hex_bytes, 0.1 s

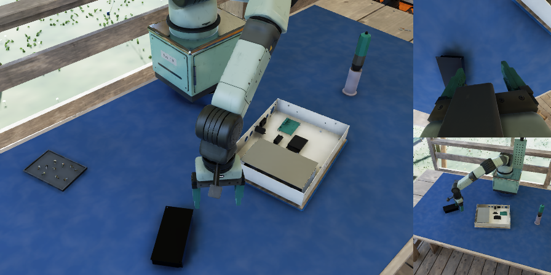R 23 740 595, 0 100 0, 100 0 9, 84. Camera 830, 0 68 74, 100 0 0

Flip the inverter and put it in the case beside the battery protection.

7846F28028038088841AA
